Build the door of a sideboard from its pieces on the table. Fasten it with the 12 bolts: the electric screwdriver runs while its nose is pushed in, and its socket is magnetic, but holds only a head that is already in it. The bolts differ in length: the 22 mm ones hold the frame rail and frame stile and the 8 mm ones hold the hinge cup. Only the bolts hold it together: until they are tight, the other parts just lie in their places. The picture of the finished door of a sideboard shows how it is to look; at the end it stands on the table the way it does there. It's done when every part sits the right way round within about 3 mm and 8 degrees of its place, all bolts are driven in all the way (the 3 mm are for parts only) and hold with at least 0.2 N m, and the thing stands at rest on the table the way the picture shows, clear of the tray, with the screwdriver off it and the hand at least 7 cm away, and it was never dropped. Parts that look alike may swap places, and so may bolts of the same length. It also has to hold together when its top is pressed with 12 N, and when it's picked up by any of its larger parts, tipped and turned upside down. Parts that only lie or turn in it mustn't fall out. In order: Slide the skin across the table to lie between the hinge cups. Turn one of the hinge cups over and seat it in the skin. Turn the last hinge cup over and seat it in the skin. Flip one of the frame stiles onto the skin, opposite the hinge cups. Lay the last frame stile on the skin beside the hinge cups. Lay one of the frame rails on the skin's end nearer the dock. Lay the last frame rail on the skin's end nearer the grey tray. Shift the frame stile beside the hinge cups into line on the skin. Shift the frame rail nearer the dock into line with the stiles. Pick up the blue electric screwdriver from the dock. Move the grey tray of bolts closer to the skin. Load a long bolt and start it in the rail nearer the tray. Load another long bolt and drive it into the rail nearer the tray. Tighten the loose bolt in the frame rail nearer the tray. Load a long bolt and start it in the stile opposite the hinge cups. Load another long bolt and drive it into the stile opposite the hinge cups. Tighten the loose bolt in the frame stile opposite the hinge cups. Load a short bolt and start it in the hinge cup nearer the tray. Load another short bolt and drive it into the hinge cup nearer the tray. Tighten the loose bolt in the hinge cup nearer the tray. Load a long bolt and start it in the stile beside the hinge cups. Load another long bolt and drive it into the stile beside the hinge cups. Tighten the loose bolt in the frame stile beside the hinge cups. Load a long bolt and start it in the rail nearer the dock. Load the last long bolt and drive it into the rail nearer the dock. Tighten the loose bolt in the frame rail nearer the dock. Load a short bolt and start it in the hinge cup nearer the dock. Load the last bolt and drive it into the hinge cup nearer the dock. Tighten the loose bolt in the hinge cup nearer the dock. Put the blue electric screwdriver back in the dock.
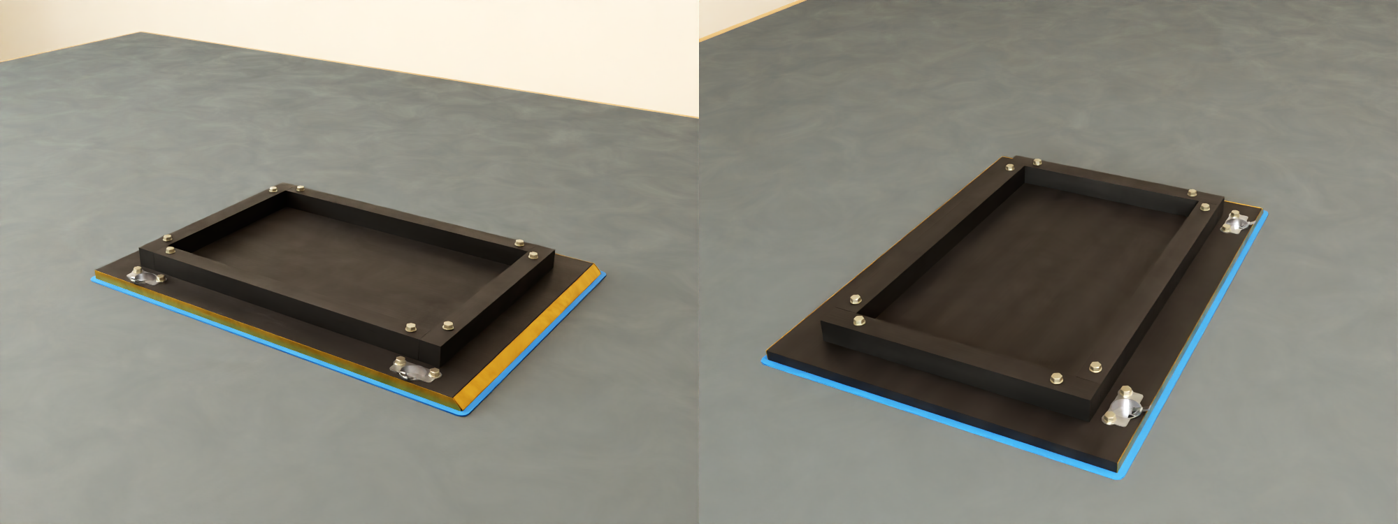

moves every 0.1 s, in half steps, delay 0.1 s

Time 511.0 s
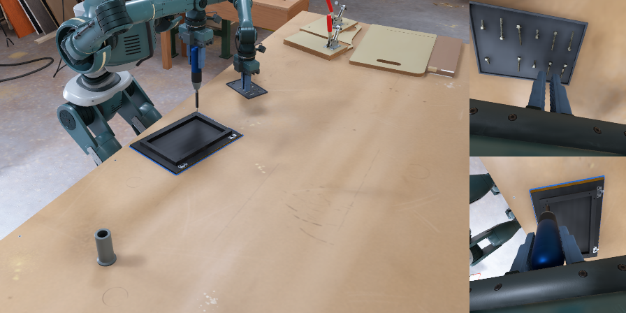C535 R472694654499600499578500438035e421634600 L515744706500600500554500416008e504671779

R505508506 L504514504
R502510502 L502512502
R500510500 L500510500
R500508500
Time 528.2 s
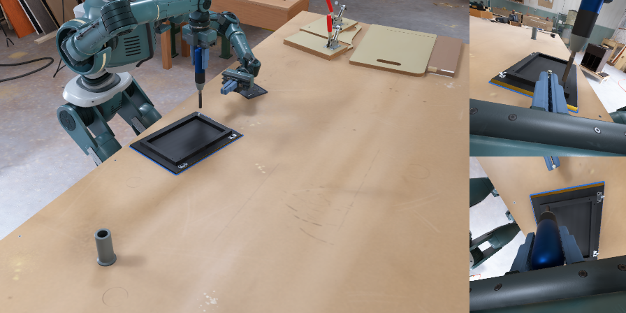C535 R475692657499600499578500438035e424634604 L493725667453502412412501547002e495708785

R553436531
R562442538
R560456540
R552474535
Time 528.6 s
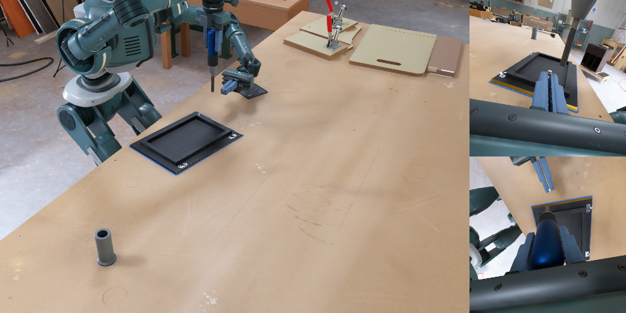C535 R488680665499600499579501438035e432632616 L493725667453502412412501547002e495708785

R539490524
R523504512
R511510505
R504510502
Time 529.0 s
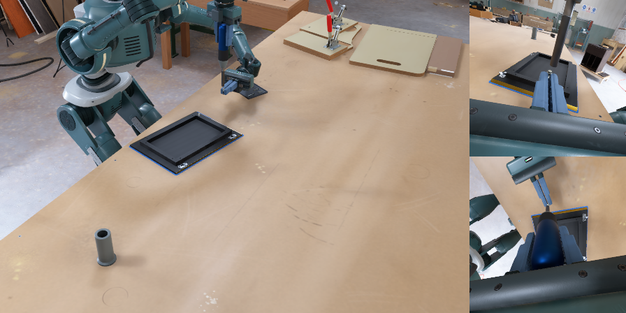C535 R493680668499600499578500438035e436633622 L493725667453502412412501547002e495708785

R500508500
R500504500
hold
R500500500 L500498500
hold
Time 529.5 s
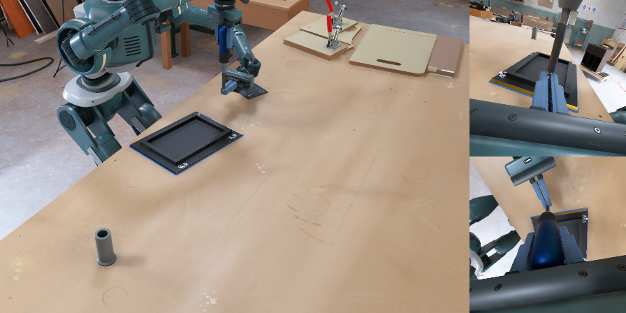C535 R494682668499600499578500438035e436634622 L493725667453502412412500547002e495708785

hold
L500498500500500500500
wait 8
R500504500
R500508500e498496498
R500510500
R498510500
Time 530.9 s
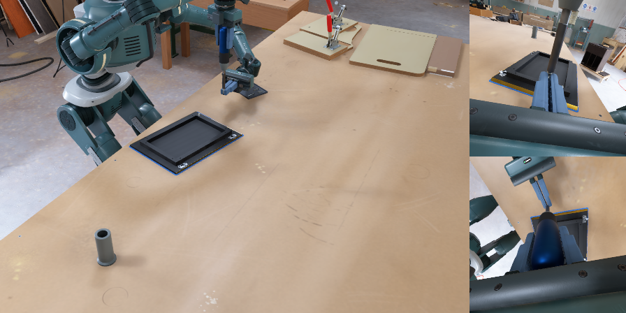C535 R494682668499600499578500438035e436633622 L493726667453503412412500547002e495707785

R498512500
R500510498 L500494500498500500508
L500494500498500500508
R500502500
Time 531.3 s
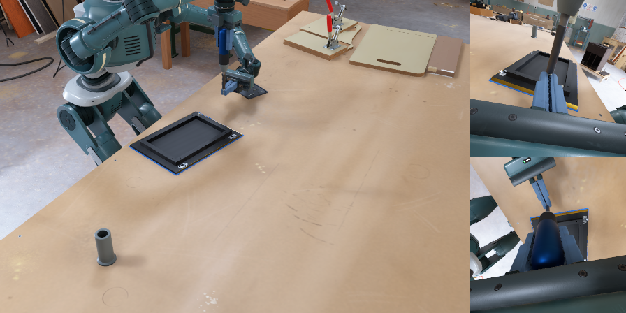C535 R494684668499600499579500438035e436634621 L493726667453503412412501547002e495707784

R500498502
R498496502
R498496500
hold
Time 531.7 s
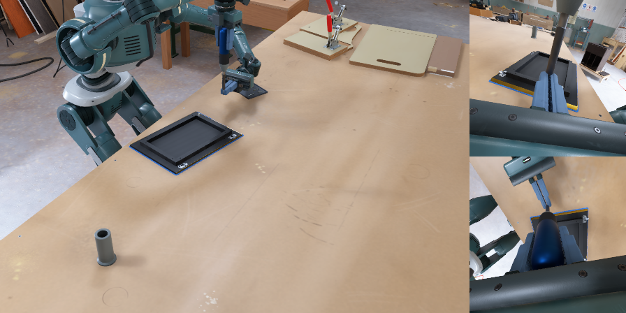C535 R494683668499600499578500438035e436633621 L493725667453503412412501547002e495707785

hold
hold
hold
hold
L500498500
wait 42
L500500500500500500515
L500500500500500500507
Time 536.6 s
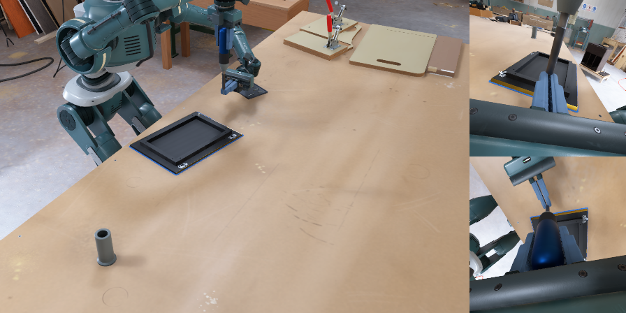C535 R494683668499600499578500438035e436633621 L493725667453503412412501547006e495707785

hold
hold
hold
L502498504
R500496502 L505498508
